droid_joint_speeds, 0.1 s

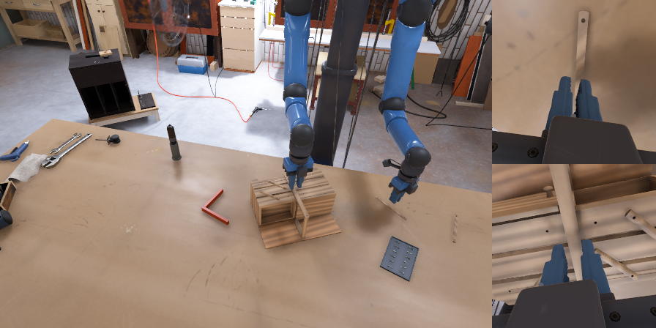R joints -12 33 69 0 -103 -17, 614 -99 164, 0 0 -100, 49 -87 0, 19. L joints 11 10 85 1 -98 31, 480 292 54, -4 -2 -100, 68 -74 -1, 9. Torso joints 735. Base. Camera 1398 -59 948, -72 -21 -67, -27 96 -1

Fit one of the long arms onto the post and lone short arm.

[0.00, 0.00, 0.00, 0.00, 0.00, 0.00, 0.79, -0.09, 0.23, -0.58, -0.20, 0.30, 0.51, 0.90, 0.000, 0.000, 0.000, 0.00]
